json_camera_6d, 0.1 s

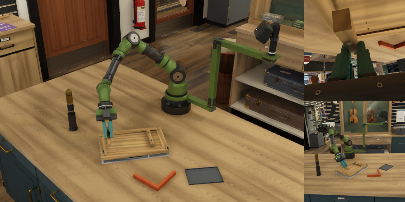R -198 158 1644, 13 97 -19, 98 -10 17, 15. Camera 1051, 0 -87 -50
{"arm": {"position": [-0.198, 0.158, 1.644], "rotation": [-0.149, 0.205, 0.967, 0.980, -0.101, 0.172], "gripper": 0.015}}

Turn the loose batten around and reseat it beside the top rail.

{"arm": {"position": [-0.203, 0.161, 1.644], "rotation": [-0.139, 0.264, 0.954, 0.980, -0.103, 0.172], "gripper": 0.000}}
